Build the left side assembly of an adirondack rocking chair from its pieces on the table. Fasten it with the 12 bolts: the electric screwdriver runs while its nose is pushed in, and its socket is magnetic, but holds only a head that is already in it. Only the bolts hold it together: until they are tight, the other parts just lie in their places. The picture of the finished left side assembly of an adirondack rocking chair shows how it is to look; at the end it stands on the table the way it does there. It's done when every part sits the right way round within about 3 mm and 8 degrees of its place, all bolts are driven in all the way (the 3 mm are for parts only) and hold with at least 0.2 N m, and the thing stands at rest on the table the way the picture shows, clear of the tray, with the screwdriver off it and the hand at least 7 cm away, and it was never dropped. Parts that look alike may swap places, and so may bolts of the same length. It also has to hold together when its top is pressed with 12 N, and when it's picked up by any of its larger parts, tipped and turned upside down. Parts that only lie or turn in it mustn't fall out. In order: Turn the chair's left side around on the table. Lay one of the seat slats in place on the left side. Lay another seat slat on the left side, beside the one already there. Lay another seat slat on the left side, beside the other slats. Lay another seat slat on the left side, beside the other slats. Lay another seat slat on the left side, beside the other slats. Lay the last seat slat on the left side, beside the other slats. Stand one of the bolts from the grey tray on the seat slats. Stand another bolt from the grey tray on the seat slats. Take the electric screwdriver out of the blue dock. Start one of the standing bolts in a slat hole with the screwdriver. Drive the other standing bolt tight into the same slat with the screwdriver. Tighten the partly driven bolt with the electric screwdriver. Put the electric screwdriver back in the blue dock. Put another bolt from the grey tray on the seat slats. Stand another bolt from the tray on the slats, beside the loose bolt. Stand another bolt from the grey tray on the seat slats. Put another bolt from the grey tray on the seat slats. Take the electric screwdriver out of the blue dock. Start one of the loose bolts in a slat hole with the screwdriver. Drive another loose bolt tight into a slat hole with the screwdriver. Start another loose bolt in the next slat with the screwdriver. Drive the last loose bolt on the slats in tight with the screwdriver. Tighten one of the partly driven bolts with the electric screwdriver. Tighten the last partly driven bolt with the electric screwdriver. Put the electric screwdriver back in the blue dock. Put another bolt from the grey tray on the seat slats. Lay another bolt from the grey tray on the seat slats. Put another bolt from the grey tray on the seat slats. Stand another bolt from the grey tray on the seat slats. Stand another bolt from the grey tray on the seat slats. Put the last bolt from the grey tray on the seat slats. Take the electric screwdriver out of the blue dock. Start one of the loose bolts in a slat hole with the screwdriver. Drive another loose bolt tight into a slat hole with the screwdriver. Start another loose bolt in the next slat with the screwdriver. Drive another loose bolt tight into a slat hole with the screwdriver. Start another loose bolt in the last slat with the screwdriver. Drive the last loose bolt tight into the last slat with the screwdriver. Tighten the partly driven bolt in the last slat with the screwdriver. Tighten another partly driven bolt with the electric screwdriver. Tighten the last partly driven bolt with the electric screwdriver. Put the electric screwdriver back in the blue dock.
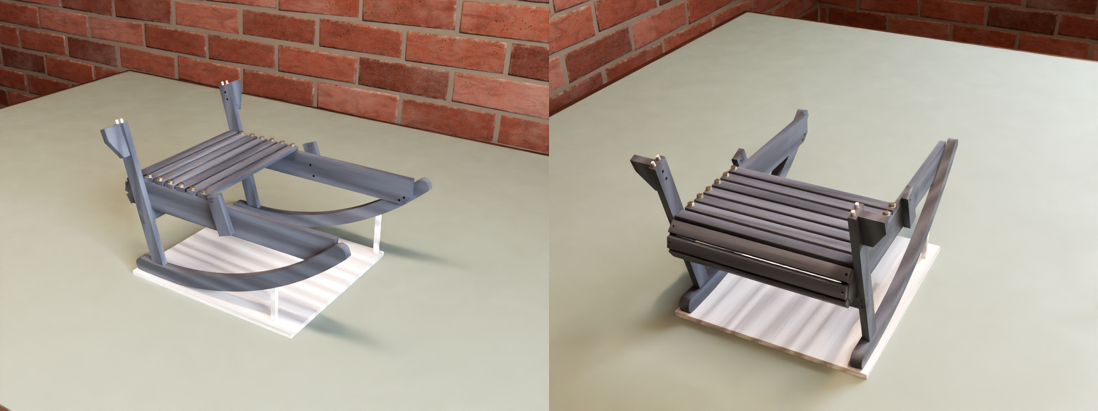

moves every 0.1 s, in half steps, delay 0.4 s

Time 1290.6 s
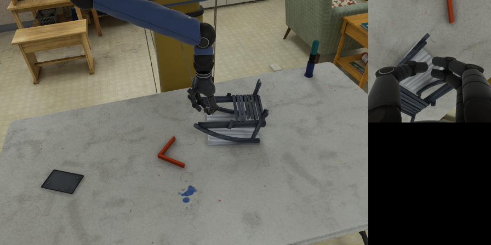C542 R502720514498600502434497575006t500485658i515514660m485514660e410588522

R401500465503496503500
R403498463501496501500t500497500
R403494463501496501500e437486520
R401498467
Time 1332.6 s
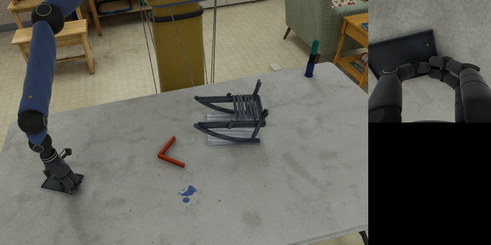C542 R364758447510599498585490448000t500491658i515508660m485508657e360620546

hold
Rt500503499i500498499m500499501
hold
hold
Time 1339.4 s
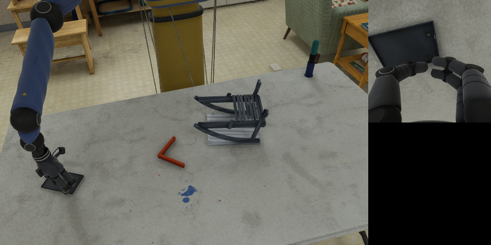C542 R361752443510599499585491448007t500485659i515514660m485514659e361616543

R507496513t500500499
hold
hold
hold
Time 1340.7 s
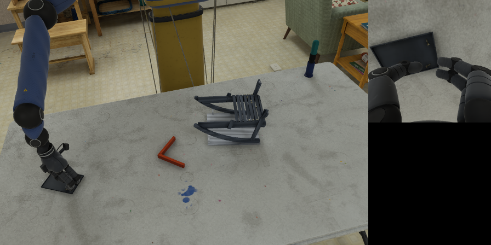C542 R364752448510599499585490448030t500473658i515525660m485525660e354615547

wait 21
Rt500503500i500498500m500498500
R503496508500496500500t500511500i500489500m500489500
R506498514497494500500t500512500i500488500m500488500
R509500522496490499500t500499500i500500499m500500499
R512504531494484497500t500500499i500500499m500500499
R515506534494480497500t500503498i500498499m500498499
R518506533493480496500t500507497i500494498m500494498
R513504527494484497500i500495499
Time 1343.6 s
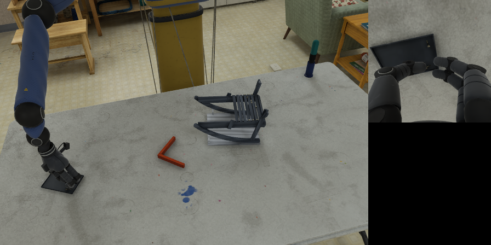C542 R364752449510599498586490450013t500481659i515517660m485517660e352615548

R509502520496490499500t500503499i500497499m500497499
R506498511499496499500t500502500i500498500m500498500
Rt500502500i500498500m500498500
Rt500502500i500498500m500498500
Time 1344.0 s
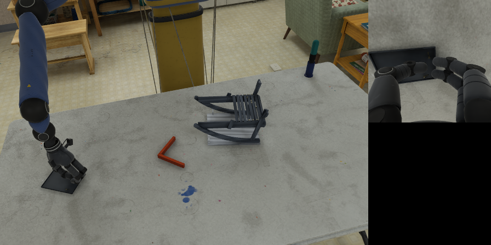C542 R368754455512599495592486464007t500485656i515514658m485514658e343614554

Rt500503500i500498500m500498500
Rt500502500i500498500
Rt500497502i500502502m500502502
R501498501
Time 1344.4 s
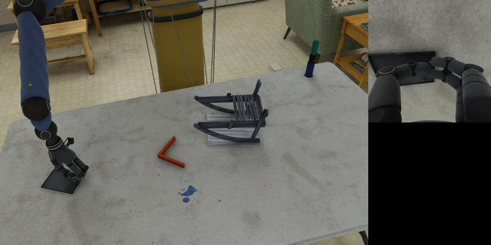C542 R369755457513599494593486467001t500488656i515511658m485511658e341614556

R501502501t500497502
R503506503500498500500m500501501
R502510504
R502510504
R502508504
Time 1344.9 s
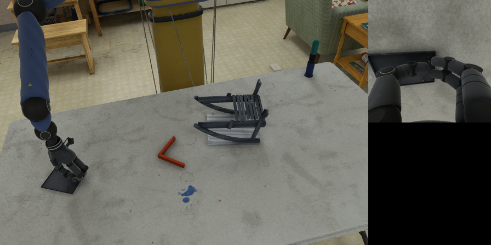C542 R368755457513599494593486467003t500486658i515512659m485512659e341614556

R500504503
R500502503
R500502503
Rt500499501
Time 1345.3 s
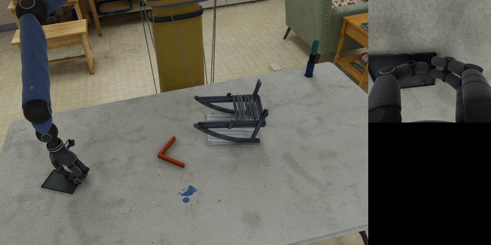C542 R369757457514599495594485468004t500486658i515513660m485513660e342615555

R500504503i500501501
hold
hold
Ri500501502m500501501
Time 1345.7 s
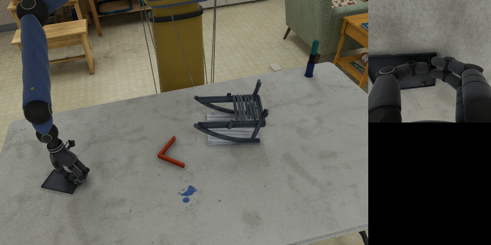C542 R369758457514599494594485468004t500486658i515513659m485513660e343616555

Rt500498502
hold
Rt500503502i500497502m500497501
Rt500504501i500496501m500495500
R502504504i500496501
Rt500499500i500499500m500499499
Rt500501499i500499499m500498499
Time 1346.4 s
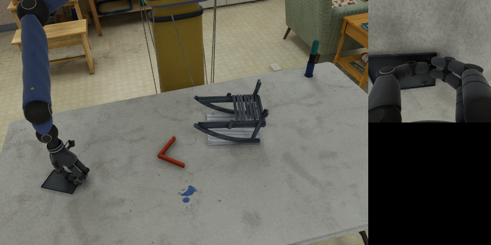C542 R369758457514599494594485468004t500486658i515513659m485513660e343616555

Rt500504498i500497498m500496498
hold
hold
Rt500503499i500498500m500497499
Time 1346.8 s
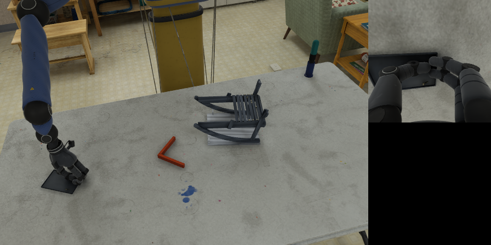C542 R368759457514599495594485468000t500491657i515508659m485508660e343616555

Rm500498499
Rm500497499
Ri500498500
hold
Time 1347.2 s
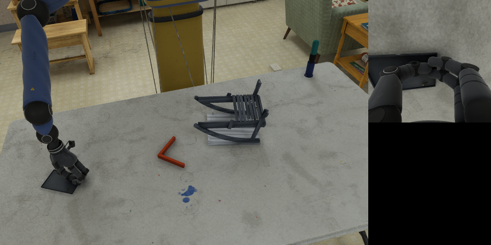C542 R369759457513599495594486468000t500493656i515506658m485506659e343617555

Rt500503499
Rm500497499
hold
R502498504
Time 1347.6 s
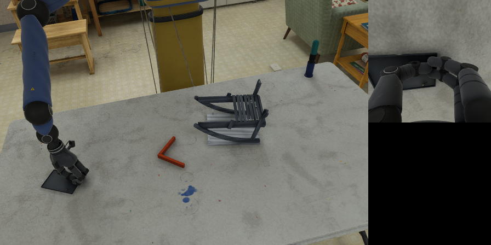C542 R369759457513599494594486468000t500494656i515504658m485506659e343616555

R502494504t500502499
R502490504
R500486503
R500486503
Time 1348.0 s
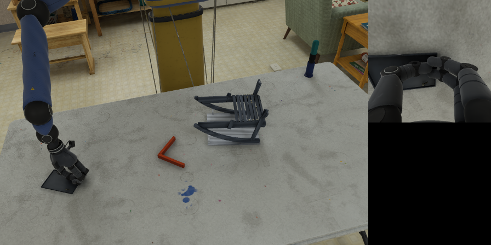C542 R369759457513599494594486468000t500494656i515504658m485506659e343616555

R503486503
R503486503
hold
hold
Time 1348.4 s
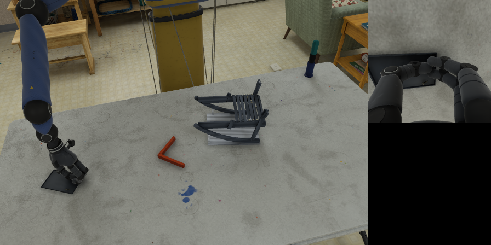C542 R369758457513599494594486468000t500494657i515504658m485506659e342616555

hold
hold
hold
hold
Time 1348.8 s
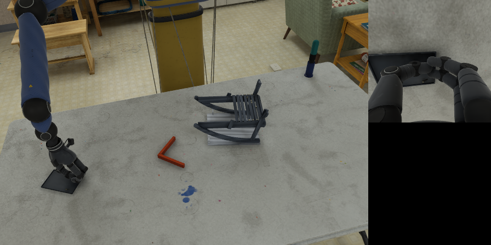C542 R369756457513599495594486468000t500494657i515504658m485506659e342615555

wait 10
R503488503500498500500t500504498i500498499m500495498
R503478503500496500500i500497499
R500462503500492500500
R499444501500486500500t500503499i500498500m500497499
R499424501500480500500t500502499i500499500m500498499
R499408501500476503500t500502500i500501500e493450490
R503398503500472503500t500501500m500499499
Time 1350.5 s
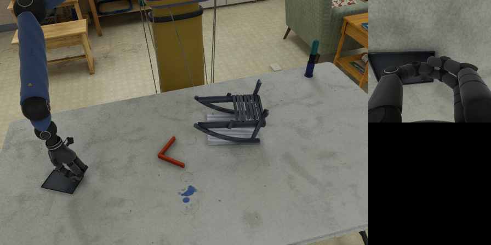C542 R369753457514599495594486470000t500494657i515504658m485505659e341614555

R506394505501470501500
R513402507503470503500
R523416511503470503500t500502499i500499500m500498499
R540436516501470501500
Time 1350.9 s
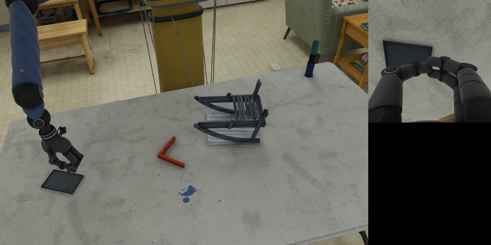C542 R369737457513599496598486486000t500494657i515504659m485506660e336605556

R559454520501470501500
R580472526501470501500t500501500e525486477
R593488533501470501500
R597494537500470503500i500501500
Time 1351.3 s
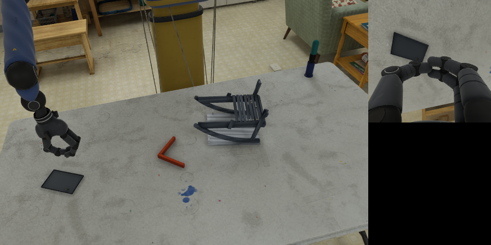C542 R372717458512599499599488508000t500494658i515504659m485506660e333594557

R600496540500470503500t500500499m500499499
R600496540500472500500
R599496538500472500500t500501499i500499500m500498499e539500473
R602496538500470500500t500504498i500497499m500496498
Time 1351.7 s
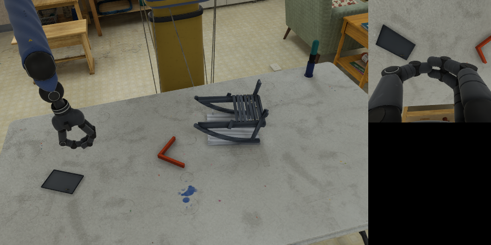C542 R390713463511599502595489530000t500494658i515504659m485506660e335590554

R604498538499470501500
R603500542499470501500t500502499i500499499m500497498
R599492541500472500500t500501500i500501500m500499499e549502469
R596492541501472501500t500501500
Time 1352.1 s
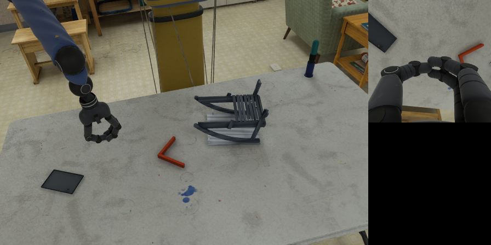C542 R411713471509600503586491550000t500494657i515505659m485506660e341590549

R599494538501470501500m500498499
R600496537499470501500t500501499i500499500
R602498538499472501500e566502468
R603498540499470501500
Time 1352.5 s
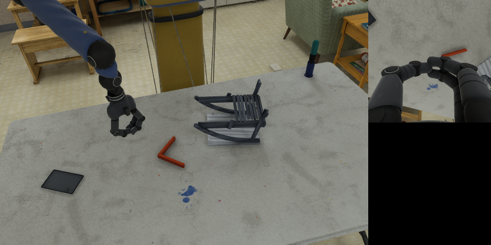C542 R434713479507600504573492568000t500494657i515504659m485506660e351590543

R604498538500470500500
R602500538500472500500
R602498538497472500500e578502472
R600496537497470500500
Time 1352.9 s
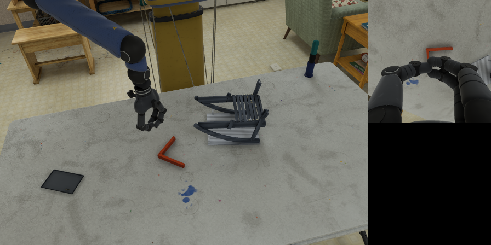C542 R453713485504600505558493581000t500494658i515504659m485506660e364590536

R600496540497470500500
R600496540499472499500
R600498540499472499500
R602498538497470500500e596490483
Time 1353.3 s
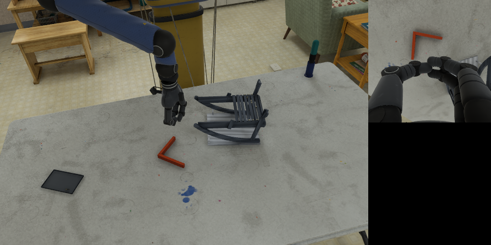C542 R476713492503600505539495592000t500494658i515504659m485506660e381591529

R602498538497470500500e607466483
R602496538497470500500
R600494540499472499500e599490494
R599494538499472499500
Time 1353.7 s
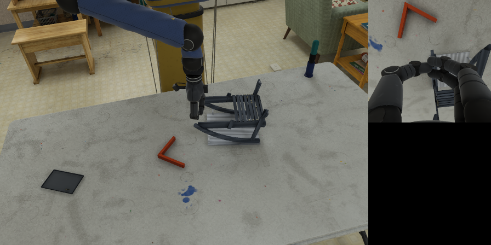C542 R500713501502600504514496599000t500494657i515504659m485506660e399592524

R599494538497470500500
R599498538497470500500
R604496538499472499500
R602500538499472499500
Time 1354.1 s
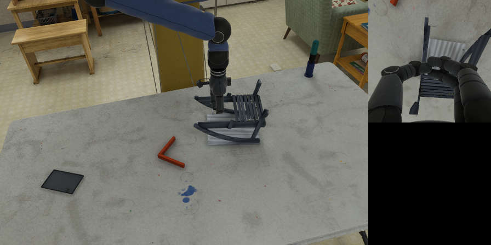C542 R523713509501600503492497600000t500494657i515504659m485506660e421586521

R596504538497470500500
R583512534496470499500e588502520
R570520528496472499500
R549528518499478499500
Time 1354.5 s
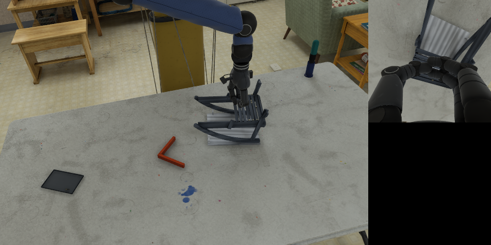C542 R545713516500600502470498595000t500494657i515504659m485506660e443586522

R530534515499482499500
R516530507499486499500
R506524503499490499500
R500514503
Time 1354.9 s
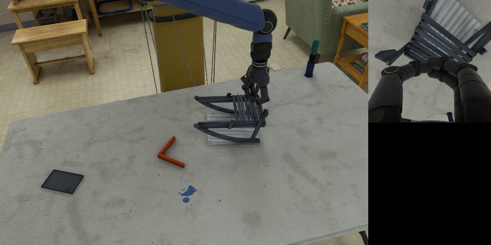C542 R562717522500600500450500587000t500494657i515504659m485506660e462586526

R500504506499498499500
hold
R501498501
hold
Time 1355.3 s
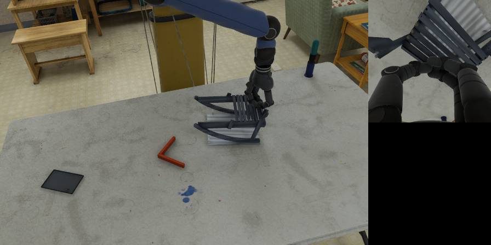C542 R565723523500600499442500582000t500494657i515504659m485506660e468590528

hold
hold
hold
hold
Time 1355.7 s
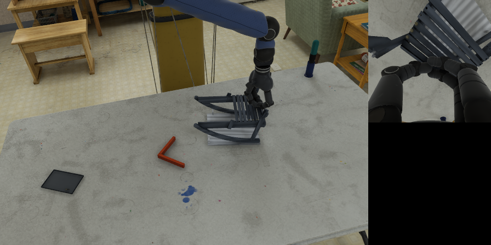C542 R565723523501600499442501581000t500494657i515504659m485506660e468591528

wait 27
R501502501
R501506501
R500510503
R500510503500502503500
R501508501
R501504501
